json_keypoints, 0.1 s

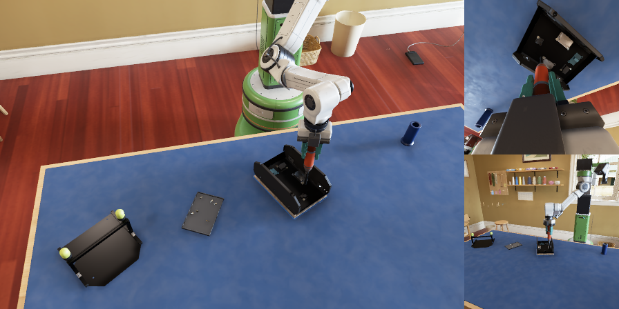R 827 -196 933, 3 3 -100, -35 -93 -4, 30. Base. Camera 1539 -594 1819, -64 13 -75, 20 98 0
{"arm": {"points": [823.6, -200.0, 1052.5, 835.9, -172.8, 933.6, 818.3, -219.4, 931.6]}, "base": [0.0, 0.0, 0.000]}

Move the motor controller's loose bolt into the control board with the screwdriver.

{"arm": {"points": [824.6, -199.4, 1069.2, 827.7, -188.8, 949.2, 820.6, -207.5, 949.1]}, "base": [0.2, 0.1, 0.000]}
